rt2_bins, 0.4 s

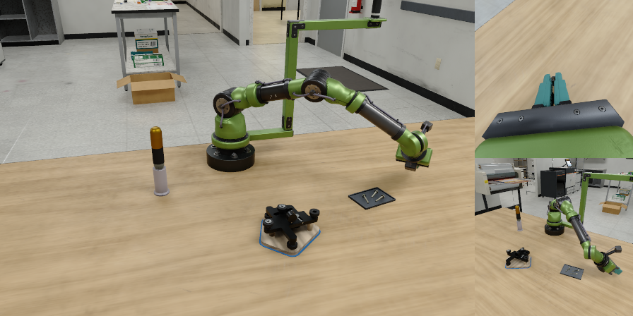R 243 556 807, -56 54 -62, 70 72 0, 9. Camera 1237 -277 1404, -87 21 -45, 24 97 0

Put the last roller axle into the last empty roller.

0 127 116 130 94 92 144 255
